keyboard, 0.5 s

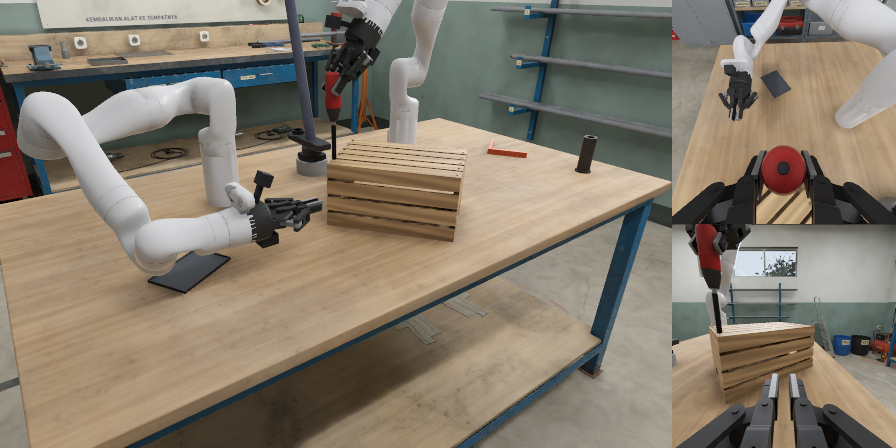R -53 401 897, 82 0 58, 58 0 -82, 11. L -3 194 1110, -51 79 -33, -54 0 84, 37. Camera 534, 0 44 90, 100 0 0

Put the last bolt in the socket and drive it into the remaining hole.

L> x10
